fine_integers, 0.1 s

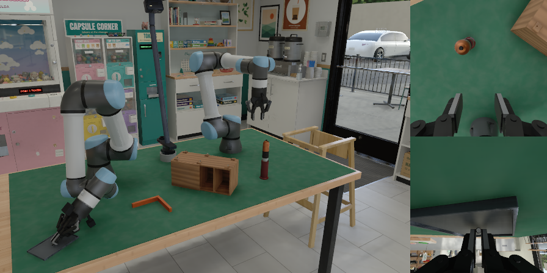R 536 -686 28, 18 -75 -64, 97 24 0, 6. L 431 319 331, 0 -1 -100, -34 -94 0, 40. Camera 1676 -737 758, -81 48 -32, 51 86 0
53650,-68634,2782,14585,18619,-6872,621,43123,31884,33125,30899,-5396,44,4013

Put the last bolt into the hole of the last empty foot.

53598,-68664,3183,14588,18631,-6873,390,43370,31958,32826,30901,-5398,52,4013
